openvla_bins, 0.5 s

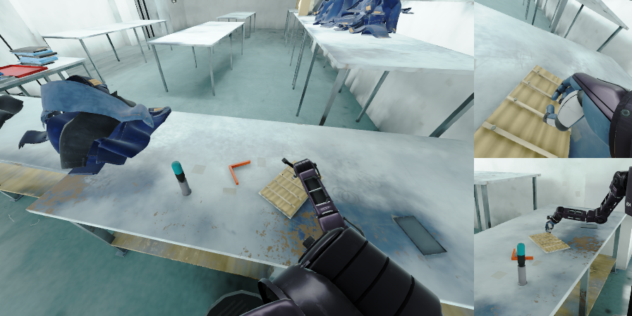R 287 87 792, -14 58 81, 75 -47 47, 4, tips 15 27 91, 15 52 92, 5 37 62, -8 34 55, -18 33 50. Base. Head -34 44. Camera 694, 0 -71 -70

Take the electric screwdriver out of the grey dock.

129 116 116 128 128 128 14 128 128 128 128 128 128 128 128 128 128 128 128 128 128 128 128 128 128 128 128
